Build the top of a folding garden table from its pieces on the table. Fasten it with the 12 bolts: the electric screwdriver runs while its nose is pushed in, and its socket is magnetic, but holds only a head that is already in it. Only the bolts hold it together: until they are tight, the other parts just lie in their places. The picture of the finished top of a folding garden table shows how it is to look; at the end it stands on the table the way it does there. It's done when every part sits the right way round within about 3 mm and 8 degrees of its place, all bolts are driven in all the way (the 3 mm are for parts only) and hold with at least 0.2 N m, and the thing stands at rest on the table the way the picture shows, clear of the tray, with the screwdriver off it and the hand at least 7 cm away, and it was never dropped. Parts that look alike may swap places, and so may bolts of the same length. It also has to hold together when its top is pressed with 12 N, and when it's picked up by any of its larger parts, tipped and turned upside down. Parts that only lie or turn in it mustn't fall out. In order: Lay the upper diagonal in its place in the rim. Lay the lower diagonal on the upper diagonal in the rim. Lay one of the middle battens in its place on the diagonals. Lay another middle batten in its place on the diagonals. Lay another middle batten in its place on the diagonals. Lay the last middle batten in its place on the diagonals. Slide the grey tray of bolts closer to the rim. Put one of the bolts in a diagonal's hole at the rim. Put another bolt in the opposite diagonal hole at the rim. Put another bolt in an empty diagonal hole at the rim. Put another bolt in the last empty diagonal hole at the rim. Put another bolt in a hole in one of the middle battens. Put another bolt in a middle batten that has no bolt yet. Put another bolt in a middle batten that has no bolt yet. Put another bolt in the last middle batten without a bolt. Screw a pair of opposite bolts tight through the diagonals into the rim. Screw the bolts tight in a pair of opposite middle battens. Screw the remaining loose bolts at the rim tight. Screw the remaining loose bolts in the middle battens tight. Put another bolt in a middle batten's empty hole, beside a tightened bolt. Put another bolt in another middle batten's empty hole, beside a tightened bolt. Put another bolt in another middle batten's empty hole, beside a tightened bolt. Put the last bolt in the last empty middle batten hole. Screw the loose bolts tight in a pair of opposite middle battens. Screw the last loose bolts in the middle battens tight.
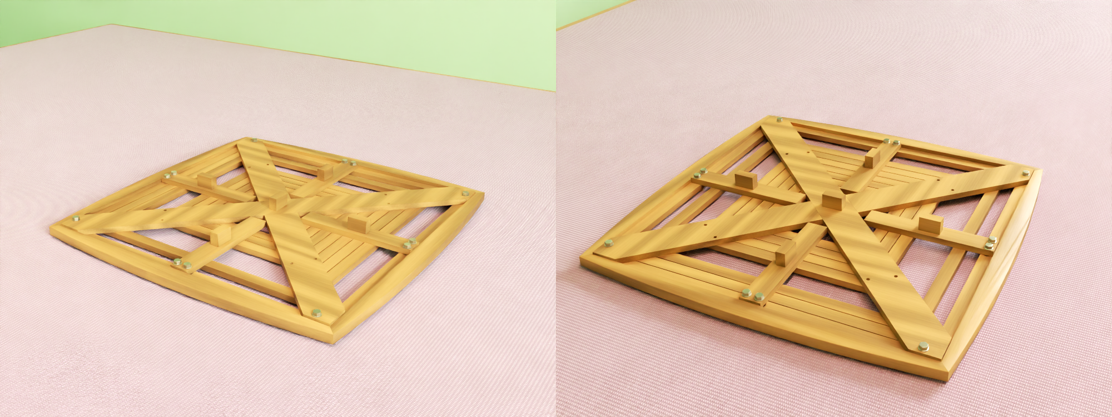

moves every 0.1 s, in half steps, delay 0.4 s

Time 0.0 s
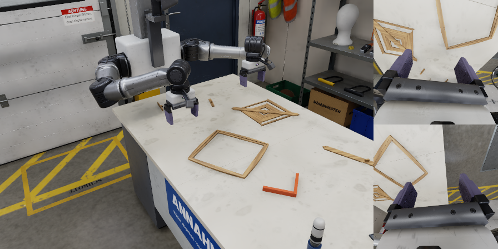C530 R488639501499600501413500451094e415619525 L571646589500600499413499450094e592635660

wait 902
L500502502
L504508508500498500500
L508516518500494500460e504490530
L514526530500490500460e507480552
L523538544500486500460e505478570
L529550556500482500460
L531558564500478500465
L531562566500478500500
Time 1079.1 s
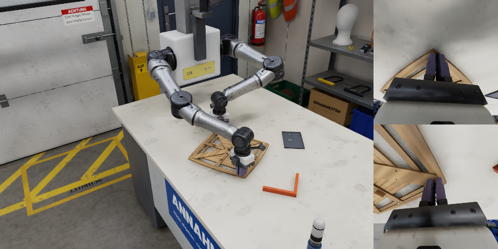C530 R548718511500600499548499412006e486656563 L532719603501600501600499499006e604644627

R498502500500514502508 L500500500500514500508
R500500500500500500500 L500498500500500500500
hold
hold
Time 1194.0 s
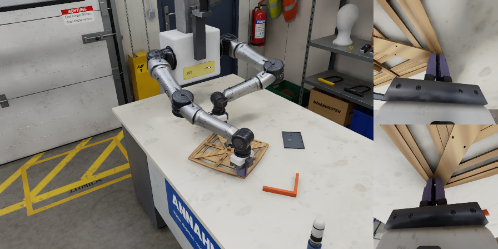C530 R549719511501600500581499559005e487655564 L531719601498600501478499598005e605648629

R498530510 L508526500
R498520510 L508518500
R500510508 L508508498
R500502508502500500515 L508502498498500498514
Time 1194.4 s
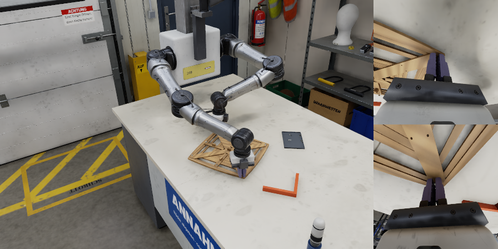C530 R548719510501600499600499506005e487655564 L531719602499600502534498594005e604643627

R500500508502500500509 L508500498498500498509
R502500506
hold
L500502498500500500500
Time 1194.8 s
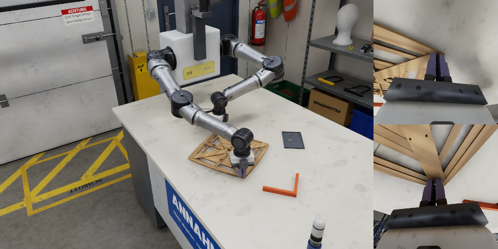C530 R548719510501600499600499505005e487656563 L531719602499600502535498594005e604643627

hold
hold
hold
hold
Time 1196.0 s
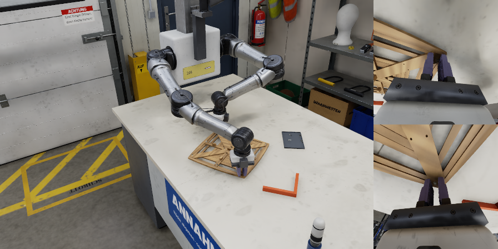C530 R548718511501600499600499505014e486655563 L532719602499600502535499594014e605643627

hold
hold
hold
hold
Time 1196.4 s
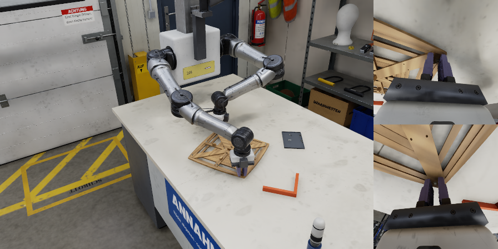C530 R548718511501600499600499505014e486655563 L532719602499600502535499594014e605643627

hold
hold
hold
hold
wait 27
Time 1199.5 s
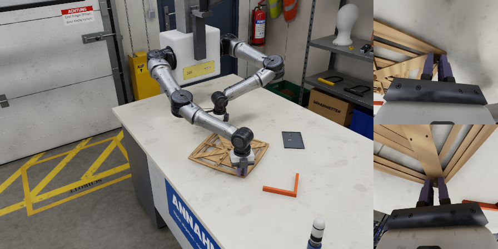C530 R548718511501600499600499505014e486655563 L532719602499600502535499594014e605643627

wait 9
L502500504500498500500
R500498500 L504500506500484500500
R500492500 L502500506500450500500
R498484500 L500500502500420500500e504514504
R496476502500496500500 L500502500500406500500
R494474502500486500500 L500500498500400500500
R490476506500470500500 L500500500500398500500
R484486510500454502500 L500502500500400500500e502522508
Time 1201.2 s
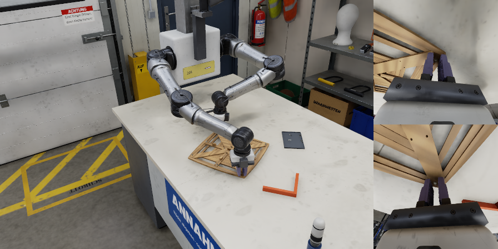C530 R548717511501600499600499505014e486655563 L532719603499600501517499598014e606644628

R476494514500440500500 L498500500500400500500
R474498516500430500500 L500500500500400500500
R472500516500428500500 L500502500500400500500e504526508
R476496516500428500500 L500500500500400500500
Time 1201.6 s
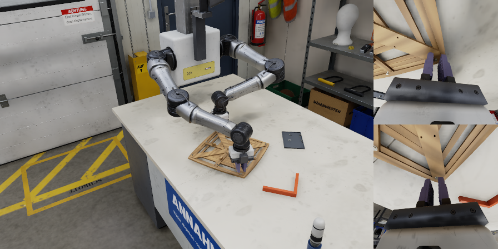C530 R547712512501600499599499517014e481653561 L533719602499600500446499584014e607649630

R476496516500428500500 L500500500500400500500
R476496516500428500500 L500500500500400500500
R474498516500430500500 L500502500500400500500e500526510
R476498516502430500500 L500500500500400500500
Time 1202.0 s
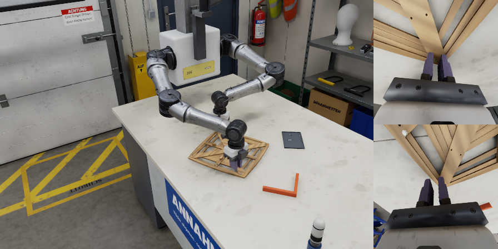C530 R542711516501600499578500563014e472651558 L533719602499600499403499524014e607654631

R476498514502430502500 L500500500500400500500
R476498516500428500500 L500500500500402500500
R474496518500428500500 L500502500500412500500e496524510
R474496516500428500500 L500502500500430500492
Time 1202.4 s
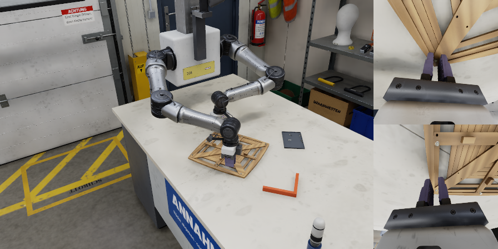C530 R537710520502600499534500594014e464651556 L534719603500600499414499450014e608660634

R476496514500428500500 L500500500500462500500
R476498516500428500500 L500500500500488500500
R476500516500430500500
R478504514500438500500 L500500500500514500500
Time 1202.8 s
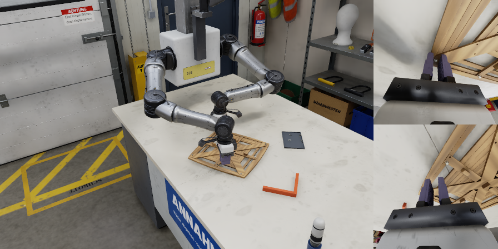C530 R531710524501600500479500598014e456649556 L534719604501600499469499405014e607667636

R484510510500454502500 L500502500500558500500
R490518506502470502500 L500502500500596500500e504466486
R496526504502486500500 L500502500500612500500
R498528502 L500500500500612500500
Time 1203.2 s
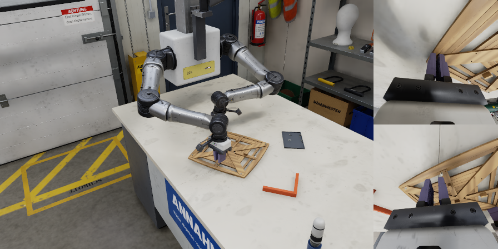C530 R526709528501600500431501573014e449648555 L534719604501600499486499401005e607669637

R500522500500500500500 L500500500500612500500
R500514500 L500500500500612500500e500464486
L500500500500612500500
L500500500500612500500
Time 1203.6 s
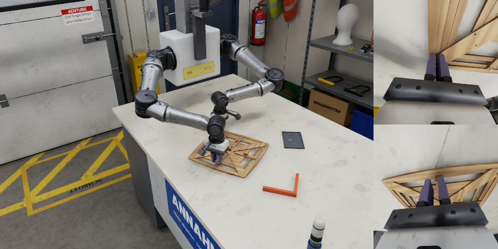C530 R523713530501600501415500553014e447650556 L534719603500600499432499427006e608663635

L500500500500614500500e496466488
L500500500500614500500
L500500500500612500500
L500500500500612500500
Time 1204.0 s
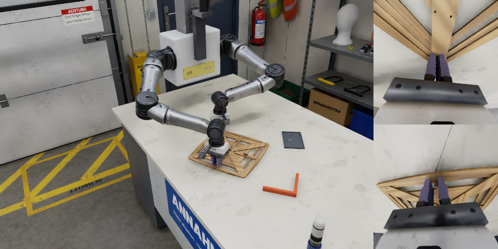C530 R523717530501600501415500553014e448651556 L534719603499600499400499503006e608656632

L500500500500612500500e492470488
L500500500500612500500
L500500500498612500500
L500500500498614500500
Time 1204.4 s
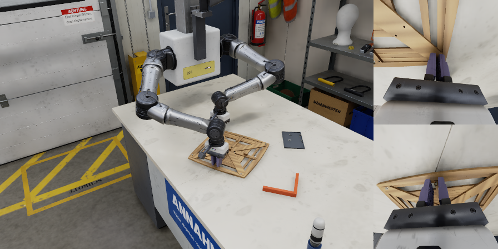C530 R523716530501600501415500553014e448651556 L533719602498600500437499578006e607649630

L500500500500612500500e490472490
L500500500500612500500
L500500500500612500500
R500500500 L500500500500612500500
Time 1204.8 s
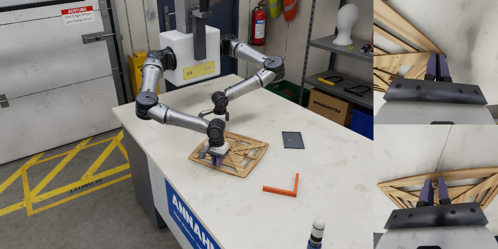C530 R523716530501600501415500553014e448651556 L532719603499600501518499598005e605644628

L500500500500612500500e490476492
L500500500500598500500
L500500500500556500500
L500500500500518500514
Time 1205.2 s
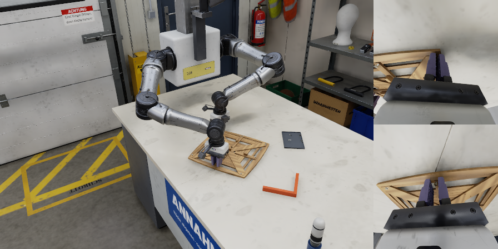C530 R523716530501600501415500553014e448652556 L532719604500600502586499551005e603638626

L500500500500502500508
hold
L500498500
L500498500500486500500
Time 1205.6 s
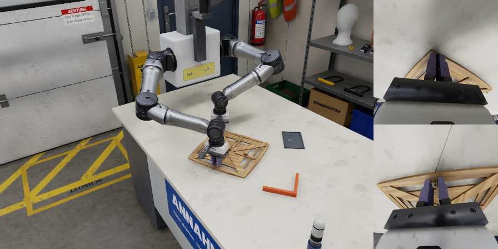C530 R523716530501600501415500553014e448652556 L532719604502600501599499486005e602635625

L500500500500444500500
L500500500500404500500
L500500500500390500500
L500500500500388500500e506516506
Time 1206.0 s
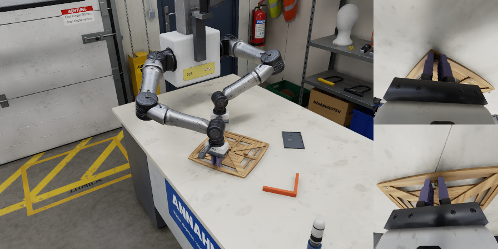C530 R523716530501600501415500553014e448652556 L532719604502600501599499486014e602635625

L500500500500388500500
L500502500500388500500
L500502500500388498500
L500498502500388500500e506520506
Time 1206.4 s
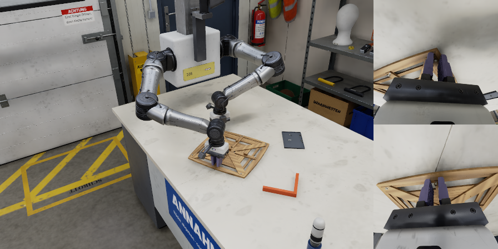C530 R523716530501600501415500553014e448652556 L532719604500600502589499545014e603638626

L500500500500388500500
L500500498500388500500
L500500500500388500500
L500502502500388500500e504524508
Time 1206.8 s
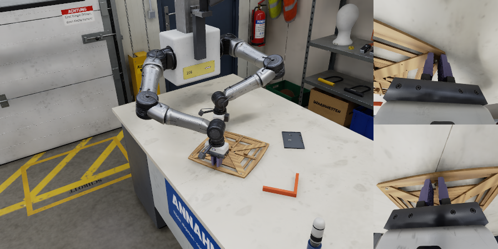C530 R523717530501600501415500553014e448651556 L532719603499600502524498597014e605643627

L500500500500388500500
L500500500500388500500
L500500500500388500500
L500502500500386500500e500528510
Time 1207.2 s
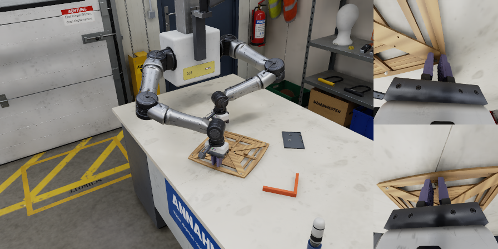C530 R523716530501600501415500553014e448652556 L533719602498600500443499582014e607649629

L500500500500388500500
L500500500500388500500
L500502500500388500500
L498500500500388500500e498530512
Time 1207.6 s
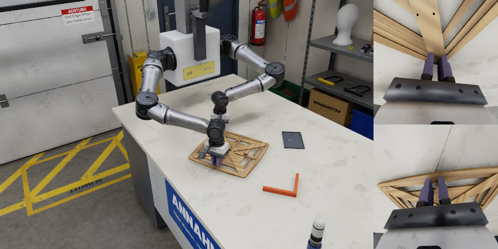C530 R523716530501600501415500553014e448652556 L534719603499600499401499510014e608655632

L500500500500388500500
L500500500500402500500
L500502500500444500500
hold
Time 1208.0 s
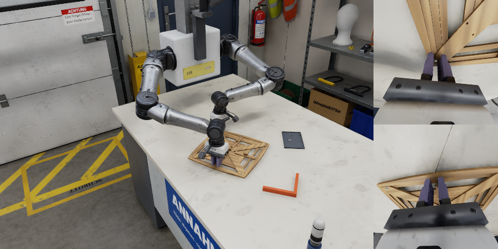C530 R523716530501600501415500553014e448651556 L534719603500600499427499432014e608662634

hold
hold
hold
hold
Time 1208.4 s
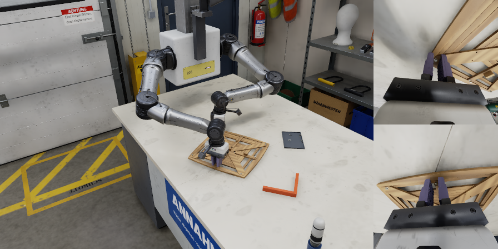C530 R523716530501600501415500553014e448651556 L534719604501600499485499401014e607668637

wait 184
R500500500500494500500 L500500500500494500503
R500502500500476500500 L500500500500474500500
R500502500500456500500 L500500500500462500486e500508502
R500502502500440500500 L500500500500474500500
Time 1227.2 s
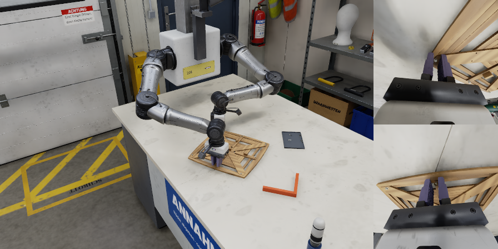C530 R523716530501600501415500553014e448651556 L534719604501600499486499401014e607668637

R500502502500434500503
R500502500500438500500 L500500500500498500500
R500502500500450500492
R500500500500472500500
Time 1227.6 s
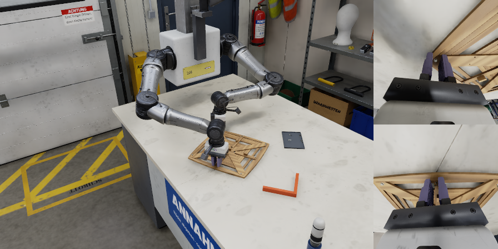C530 R523717530500600501405500532014e448651556 L534719604501600499504499400017e607670637

R500500500
hold
hold
hold
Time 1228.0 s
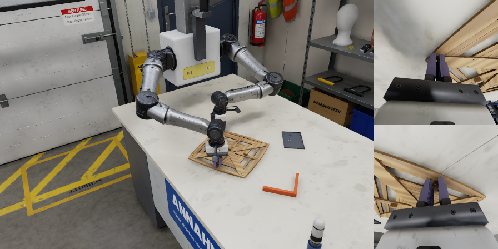C530 R522717530500600501400500493017e448651556 L534719604501600499506499400005e607670637

L500502500
L500506500
L500512500
R500504500 L500518502
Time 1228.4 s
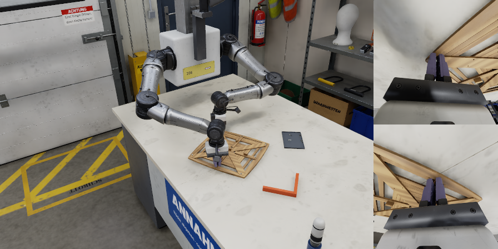C530 R522717530500600501401500489005e448651556 L534719604501600499506499400005e607670637

R500506500500510500500 L500522502
R500506500500552500500 L500528502
R500504502500594500500 L500532502500510500500
R498504502498610500500 L500532502500548500500
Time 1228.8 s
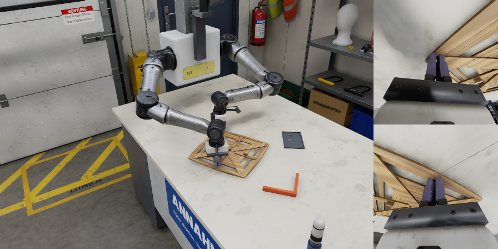C530 R522717530500600501401500489005e448651556 L534719604501600499506499400005e607670637

R498504502500614500500 L500532502500586500500e502482492
R500504502500614500500 L500532502500604498500
R500504502500612500500 L502534502500606498500
R500504502500614498500 L502532502502606500500
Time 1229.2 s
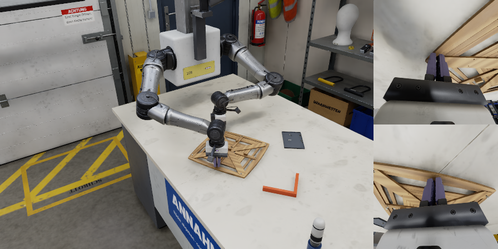C530 R523717530500600501403500526005e448652556 L534719604501600499503499400005e607670637

R500504502500614498500 L502532502502608500500e496478488
R500504502500614500500 L502532500500608500500
R500504502500614500500 L502532502500606500500
R500504502500614500500 L500532502500606498500e492484490
